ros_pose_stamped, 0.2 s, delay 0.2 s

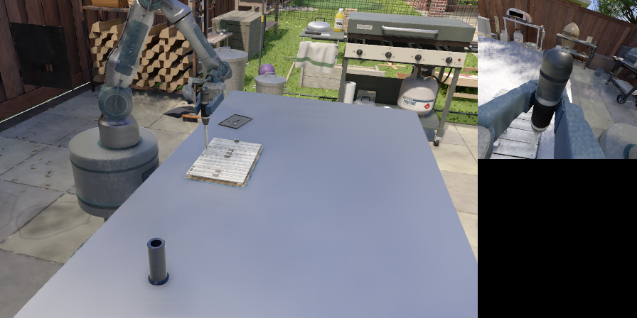R 376 -39 191, 0 -96 -29, -100 1 -3, 26. Base. Camera 831 -1270 668, -21 87 -45, 97 26 4
pose: {position: {x: 0.3762, y: -0.0389, z: 0.1911}, orientation: {x: 0.558, y: -0.577, z: 0.428, w: 0.416}}
gripper: {position: 0.0264}
base: {forward: 0.0000, left: 0.0000, turn_left: 0.000}

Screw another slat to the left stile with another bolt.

pose: {position: {x: 0.3781, y: -0.0416, z: 0.1845}, orientation: {x: 0.562, y: -0.565, z: 0.428, w: 0.427}}
gripper: {position: 0.0000}
